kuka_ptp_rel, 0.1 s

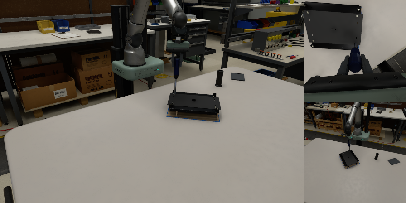R joints -20 15 -24 115 8 51 -150, 473 -6 227, 0 0 -100, -62 -78 0, 29. Torso joints 494. Base. Camera 1289 -777 576, -71 53 -46, 60 80 1

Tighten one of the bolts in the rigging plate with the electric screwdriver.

PTP_REL {A1 -0.01, A2 0.10, A3 0.05, A4 0.04, A5 0.04, A6 -0.13, A7 0.03}
GRIP(0.2)
